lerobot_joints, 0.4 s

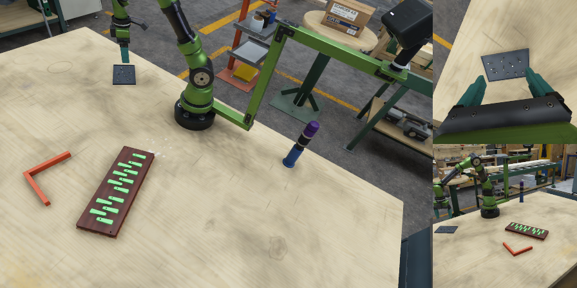R joints 53 27 -48 109 7 64 -87, -13 -390 865, 0 0 -100, 68 74 0, 86. Camera 654 378 1460, -62 -24 -74, -53 83 18
{"j1.pos": 53.2, "j2.pos": 27.3, "j3.pos": -47.6, "j4.pos": 109.1, "j5.pos": 7.5, "j6.pos": 63.6, "j7.pos": -87.0, "grip.pos": 91}

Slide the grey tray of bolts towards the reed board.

{"j1.pos": 46.2, "j2.pos": 26.2, "j3.pos": -46.7, "j4.pos": 118.0, "j5.pos": 12.0, "j6.pos": 54.2, "j7.pos": -79.4, "grip.pos": 85}
